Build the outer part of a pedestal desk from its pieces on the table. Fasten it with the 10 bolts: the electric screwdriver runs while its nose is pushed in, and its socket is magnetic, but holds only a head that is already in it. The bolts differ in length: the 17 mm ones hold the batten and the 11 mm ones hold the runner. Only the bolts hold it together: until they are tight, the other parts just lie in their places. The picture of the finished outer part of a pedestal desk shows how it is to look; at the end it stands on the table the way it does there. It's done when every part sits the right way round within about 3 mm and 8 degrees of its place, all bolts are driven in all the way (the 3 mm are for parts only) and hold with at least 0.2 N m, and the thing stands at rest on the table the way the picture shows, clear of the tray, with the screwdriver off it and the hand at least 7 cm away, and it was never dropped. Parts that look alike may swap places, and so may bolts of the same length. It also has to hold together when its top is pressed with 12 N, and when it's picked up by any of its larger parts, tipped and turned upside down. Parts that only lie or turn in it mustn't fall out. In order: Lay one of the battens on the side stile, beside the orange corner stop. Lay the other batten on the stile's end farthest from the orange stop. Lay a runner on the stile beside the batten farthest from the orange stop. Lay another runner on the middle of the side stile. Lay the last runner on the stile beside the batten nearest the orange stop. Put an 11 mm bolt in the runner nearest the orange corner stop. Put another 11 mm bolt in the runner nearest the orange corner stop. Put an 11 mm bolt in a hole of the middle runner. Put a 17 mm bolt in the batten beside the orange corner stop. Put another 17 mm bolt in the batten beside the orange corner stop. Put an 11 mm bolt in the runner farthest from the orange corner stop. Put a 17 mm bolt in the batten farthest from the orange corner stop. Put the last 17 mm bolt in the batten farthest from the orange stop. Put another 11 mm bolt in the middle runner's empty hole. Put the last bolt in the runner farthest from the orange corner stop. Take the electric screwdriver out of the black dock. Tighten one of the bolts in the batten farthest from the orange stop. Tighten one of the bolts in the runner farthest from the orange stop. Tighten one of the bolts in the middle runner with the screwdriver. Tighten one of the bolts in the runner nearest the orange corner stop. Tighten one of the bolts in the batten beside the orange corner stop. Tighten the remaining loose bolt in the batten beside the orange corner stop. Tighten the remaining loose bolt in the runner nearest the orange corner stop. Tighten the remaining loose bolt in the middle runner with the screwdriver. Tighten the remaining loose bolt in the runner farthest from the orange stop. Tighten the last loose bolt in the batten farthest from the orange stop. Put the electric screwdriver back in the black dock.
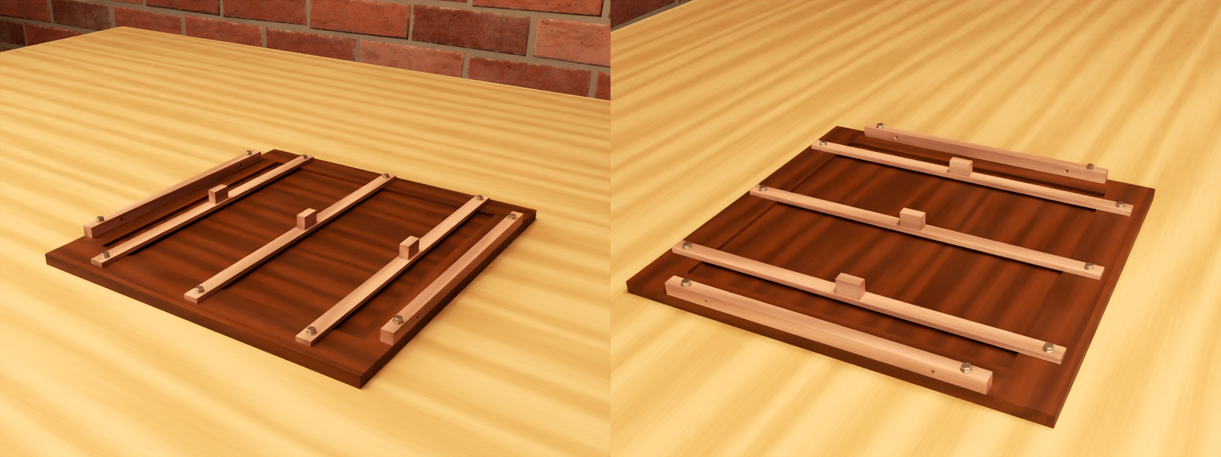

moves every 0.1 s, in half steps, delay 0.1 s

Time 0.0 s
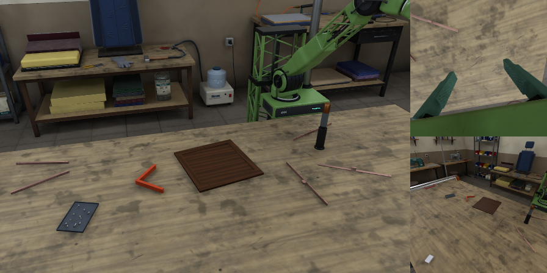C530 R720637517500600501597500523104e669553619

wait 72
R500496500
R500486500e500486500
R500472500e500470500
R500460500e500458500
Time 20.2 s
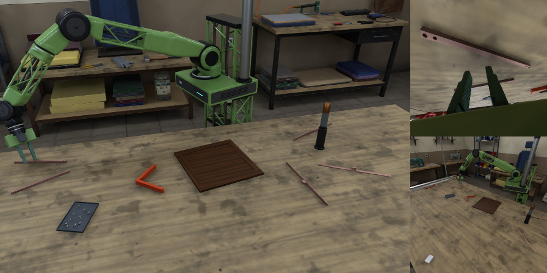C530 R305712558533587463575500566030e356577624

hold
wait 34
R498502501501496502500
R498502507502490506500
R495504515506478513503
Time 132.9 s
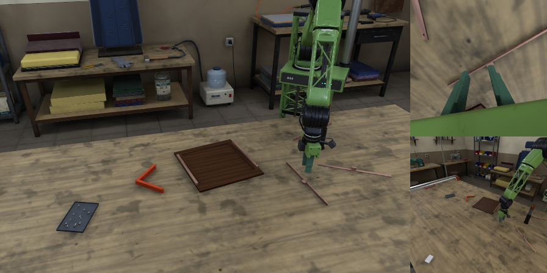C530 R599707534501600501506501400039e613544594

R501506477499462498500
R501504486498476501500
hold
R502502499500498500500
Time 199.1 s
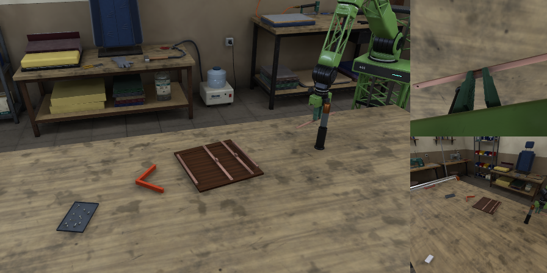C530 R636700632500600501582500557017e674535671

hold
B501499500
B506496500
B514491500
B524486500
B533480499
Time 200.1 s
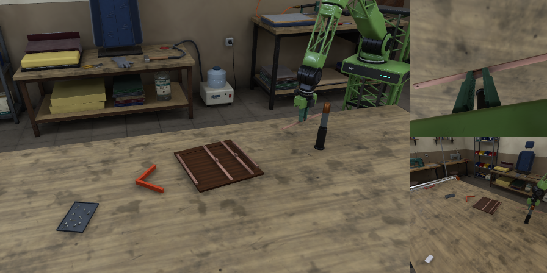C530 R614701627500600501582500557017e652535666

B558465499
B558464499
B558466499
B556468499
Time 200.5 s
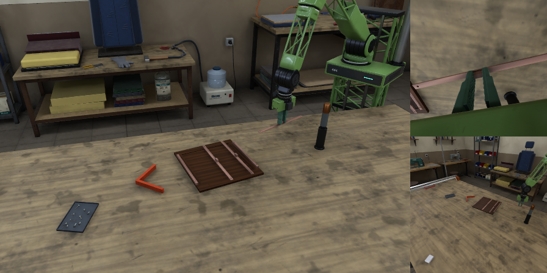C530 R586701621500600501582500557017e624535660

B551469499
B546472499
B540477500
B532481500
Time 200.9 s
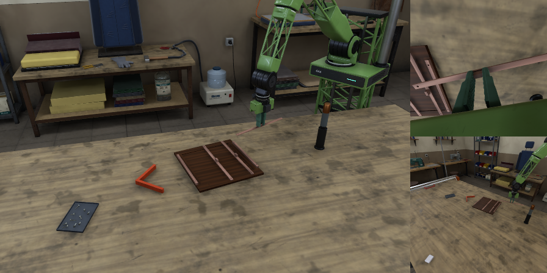C530 R560700615500600501583500556017e599535654

B523486500
B514492499
B505497500
hold
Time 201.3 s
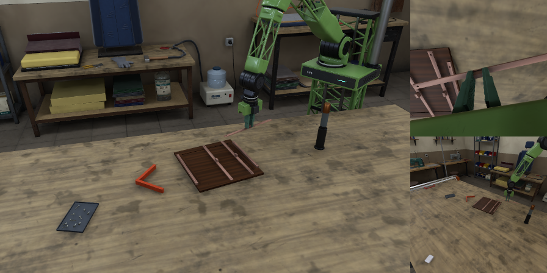C530 R548701612500600501583500556017e586535651

hold
hold
hold
hold
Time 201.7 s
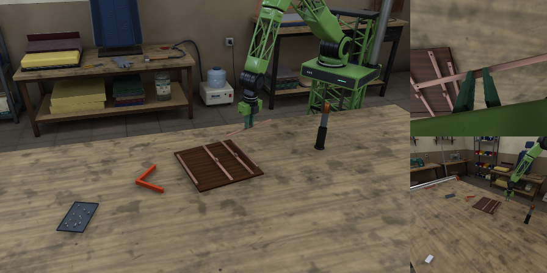C530 R548701612500600501583500556017e587535651

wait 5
R499500498
R492502491500494500500
R481502482500488500500
R465504467500478500500
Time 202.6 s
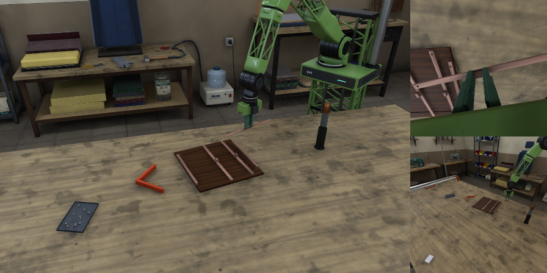C530 R547701612500600501582500558017e586535650

R449504454500468500500
R437508441500460500500
R431508433498456501500
R426508431498454501500
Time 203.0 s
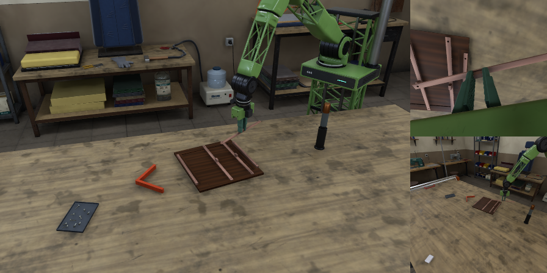C530 R537702602500600501567499574017e583542647

R426510431498452501500
R426510431498452501500
R426508431500454503500
R426508431500454503500
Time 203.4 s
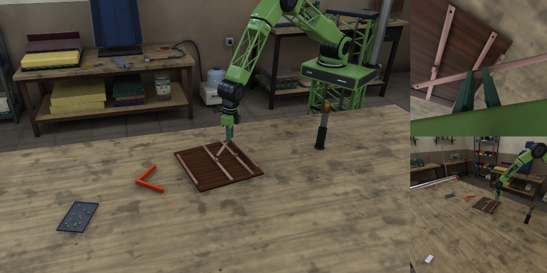C530 R522704588500600501537500593017e577554643

R428508430500454500500
R428508430500454500500
R428506430498454501500
R429508432498452501500
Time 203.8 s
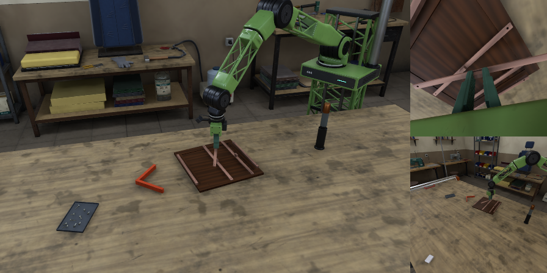C530 R506705573500600501504499600017e571571637

R429508434498454501500
R436516442498460501500
R446520451498468501500
R464526465498478501500
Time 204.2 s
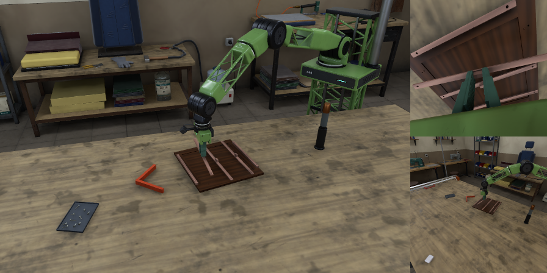C530 R492707560500600501471499596017e566593632

R482528479498488501500
R493522492
R497516497500498500500
hold
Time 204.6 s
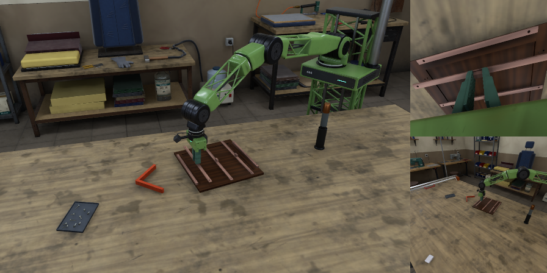C530 R486712555499600500461500592017e564607630

hold
R501500502
hold
hold
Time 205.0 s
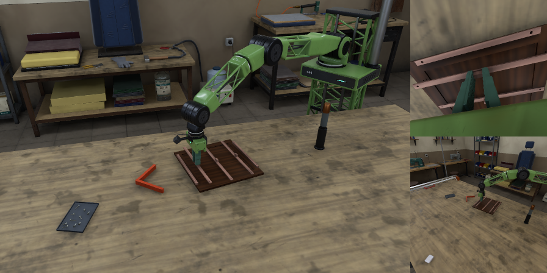C530 R486713555499600500460500592017e563608630

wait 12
R500502500
R499506498
R499510498
R499512498
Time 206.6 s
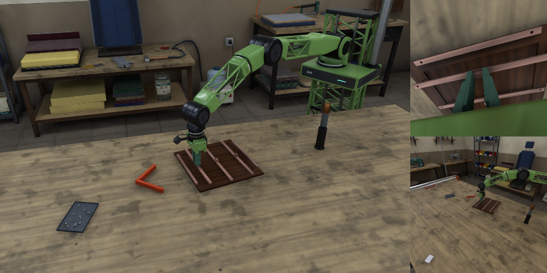C530 R486714555499600500460500592017e563608630

R499510498
R499510498
R500506500
R500504500
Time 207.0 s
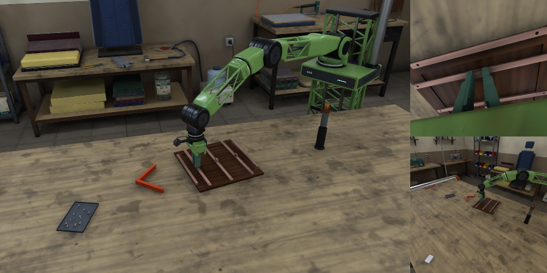C530 R486716555500600500460500592017e563611630

hold
hold
hold
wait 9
R500500500500500500515
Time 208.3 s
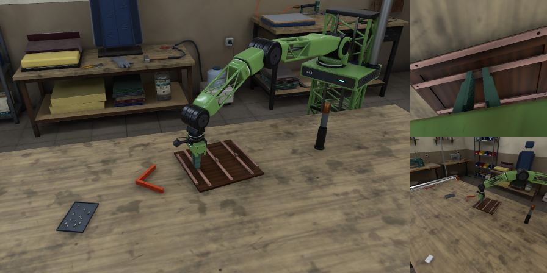C530 R486717555499600500460500592017e563611630

R500500500500500500509
hold
hold
R500498500
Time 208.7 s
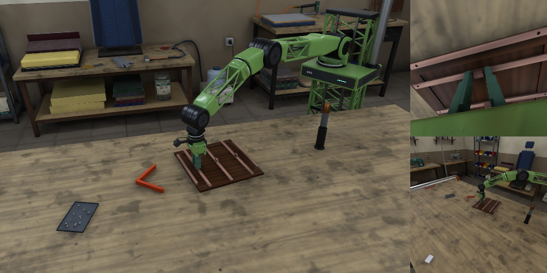C530 R486717555499600500460500592026e563611630

R500492500
R500482500500500500507
R500468500
R500458500500500500508
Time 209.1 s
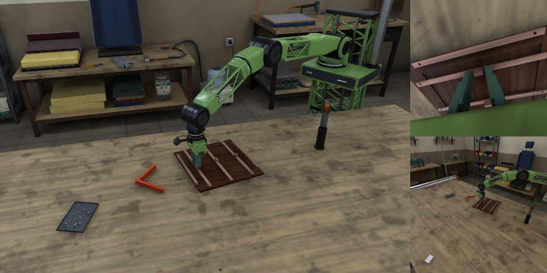C530 R486714555499600500460500592034e563610630

R501462502
R501474502
R500486500
hold
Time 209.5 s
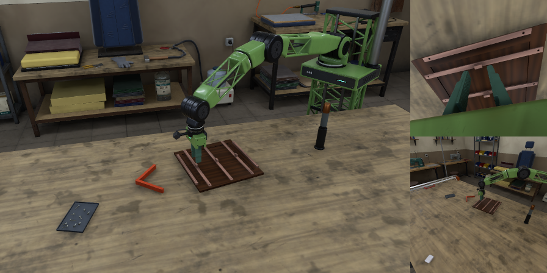C530 R486707555499600500460500592036e564604631

hold
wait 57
R500494500
R500480500
R500468500
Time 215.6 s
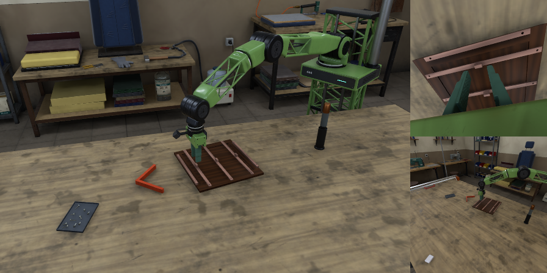C530 R486706555500600500460500592036e564604631

R500464500
R500472500
hold
R500496500
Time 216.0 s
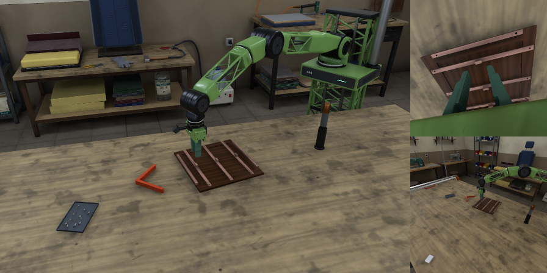C530 R486700555499600500460500592036e564600631

hold
hold
hold
B504497501
B511493504
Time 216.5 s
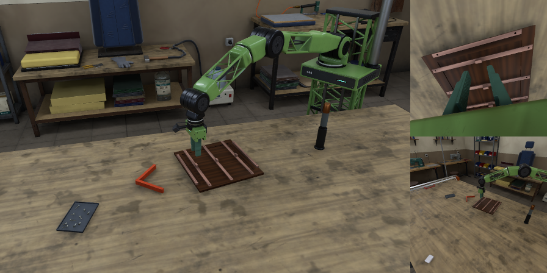C530 R486699555499600500460500592036e564599631

B520489506
B527484509
B533479511
B540476513
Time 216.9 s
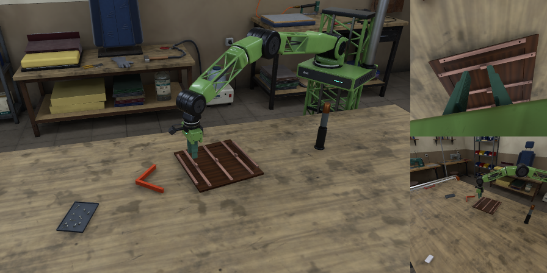C530 R481699549499600500459500591036e558599627

B545472514
B549468516
B553465517
B556463519
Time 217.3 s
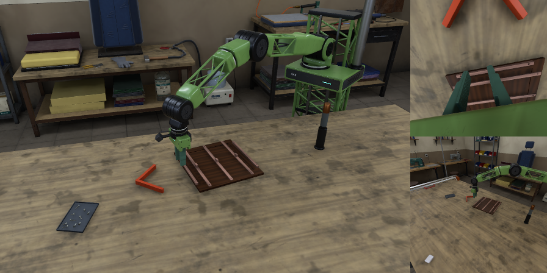C530 R469699536499600500455500589036e543600617

B557460520
B557458520
B557458519
B556458519
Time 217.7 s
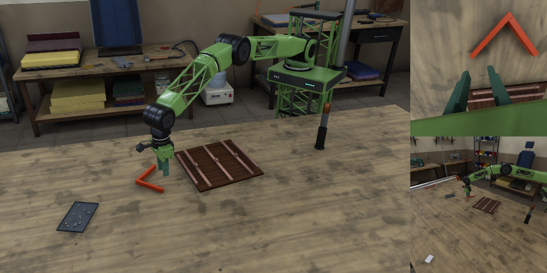C530 R453699518499600500450500587036e522600603

B554458519
B551459518
B546461517
B542464515
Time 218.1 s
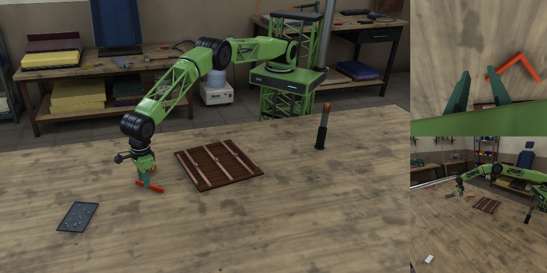C530 R438699500499600500445500584036e502600590

B537468514
B531472512
B525477509
B519483507
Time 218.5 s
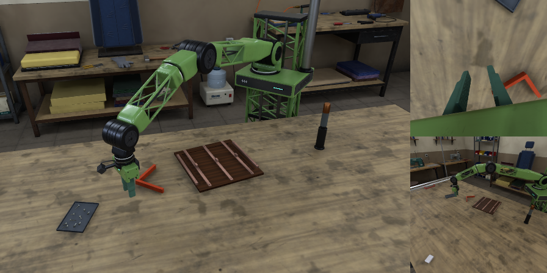C530 R427699489500600500442500581036e487600580

B513488505
B506494503
hold
hold
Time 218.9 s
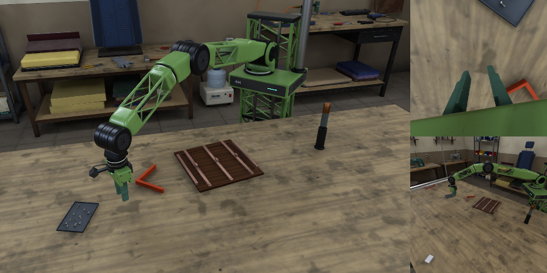C530 R423699484500600500440500580036e482600577

hold
hold
hold
hold
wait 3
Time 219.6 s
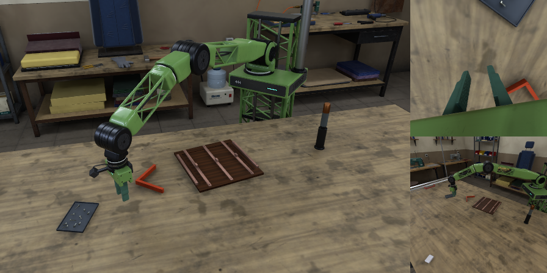C530 R423699484499600500440500580036e482599577

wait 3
R497500500498502501507
R486502499498506507500
R470504497495512515522
R447510494491522526500
R425512494486530536525
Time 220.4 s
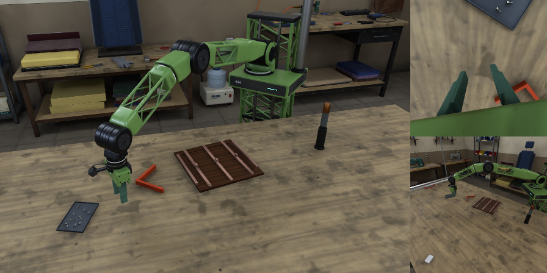C530 R420700484494600498444498583056e482598577

R413514494483534541500
R410512494481536546526
R414510493480534544500
R422510494482530540511
